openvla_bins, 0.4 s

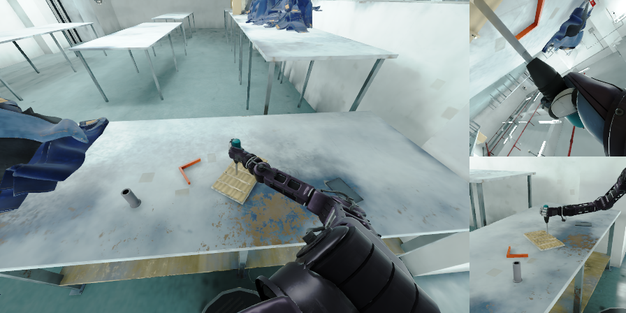R 8 -56 728, 1 -73 69, -100 5 6, 0, tips 14 38 101, 17 44 104, 4 38 101, -9 39 100, -22 49 91. Base. Head -34 44. Camera 694, 0 -71 -70

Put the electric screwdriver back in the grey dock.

128 128 128 128 128 128 0 128 128 128 128 128 128 128 128 128 128 128 128 128 128 128 146 217 128 128 128
